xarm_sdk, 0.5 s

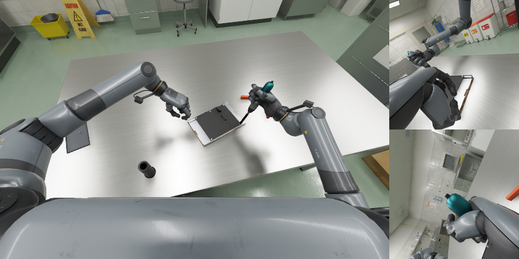R 525 -209 199, 8 95 30, 98 -2 -21, 0, tips 38 59 105, 24 38 69, 6 37 69, -13 33 63. L 482 56 87, -15 -16 -97, 24 95 -20, 1, tips 18 -34 107, 25 -59 109, 6 -44 75, -13 -40 67. Base. Head 0 60. Camera 118 0 612, 50 0 -87, 0 -100 0
right.set_servo_cartesian([525.5, -208.9, 198.7, -34.9, -68.5, -58.0])
right.set_gripper_position(0)
right.move_thumb(37.9, 59.0, 104.6)
right.move_index(24.2, 37.8, 69.1)
right.move_middle(5.6, 36.6, 68.6)
right.move_ring(-12.6, 33.3, 62.8)
left.set_servo_cartesian([481.9, 55.8, 87.2, -168.7, -6.1, 164.7])
left.set_gripper_position(7)
left.move_thumb(17.5, -34.0, 107.4)
left.move_index(25.0, -58.7, 109.2)
left.move_middle(5.6, -43.9, 74.6)
left.move_ring(-13.1, -40.0, 66.8)
base.move(0.0, 0.0, 0.0)
head.move(-0.1, 59.9)

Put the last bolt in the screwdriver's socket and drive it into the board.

right.set_servo_cartesian([518.1, -198.6, 233.7, -34.8, -72.4, -58.0])
right.move_thumb(36.9, 61.5, 103.6)
right.move_index(24.2, 46.8, 56.1)
right.move_middle(7.6, 44.6, 58.6)
right.move_ring(-11.6, 42.3, 54.8)
left.set_servo_cartesian([458.3, 179.5, 87.2, -180.1, -5.6, 144.6])
left.move_thumb(17.6, -34.0, 107.3)
left.move_index(25.4, -58.7, 109.2)
left.move_middle(5.6, -43.9, 74.0)
left.move_ring(-13.3, -40.1, 66.2)
base.move(0.1, 0.0, 0.0)
head.move(-0.2, 59.9)
